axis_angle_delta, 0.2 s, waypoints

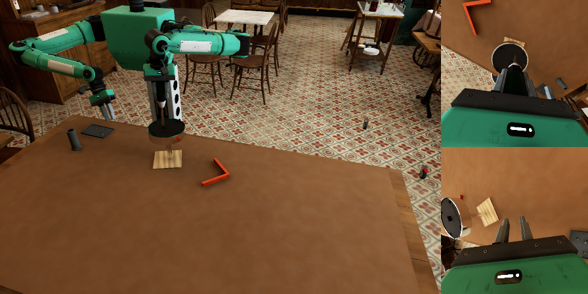R 509 50 182, 31 42 -85, 11 -90 -41, 24. L 561 360 366, -6 -9 -99, 47 -88 5, 33. Base. Camera 1484 879 864, -78 -23 -59, -29 96 0

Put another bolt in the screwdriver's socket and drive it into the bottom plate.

right position: -0.9 -1.5 -0.7; rotation: 0.16 0.51 -0.85 17.1
left position: -1.1 2.9 -0.9; rotation: 0.85 -0.52 0.00 5.4; gripper: 0.0
base: 0.0 0.0 0.0
